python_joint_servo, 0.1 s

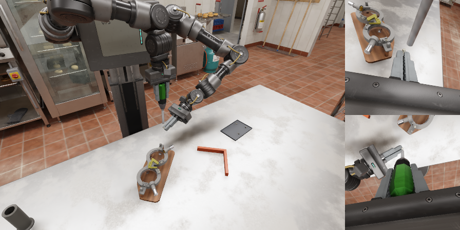R joints 111 -12 -102 100 -70 17 13, 396 79 261, 0 0 -100, 18 -98 0, 33. L joints 50 51 -106 118 9 -7 -134, 396 91 89, 31 -86 -41, -94 -34 0, 2. Torso joints 766. Base. Camera 1018 -119 642, -75 29 -59, 38 93 -2
right.servo_j([1.929, -0.215, -1.788, 1.752, -1.221, 0.290, 0.230])
right.gripper.move(0.033)
left.servo_j([0.879, 0.893, -1.857, 2.061, 0.156, -0.122, -2.337])
left.gripper.move(0.002)
torso.move(0.766)
base.move(0.000, 0.000, 0.000)

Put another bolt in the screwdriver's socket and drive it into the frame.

right.servo_j([1.940, -0.211, -1.777, 1.760, -1.226, 0.299, 0.236])
right.gripper.move(0.001)
left.gripper.move(0.000)
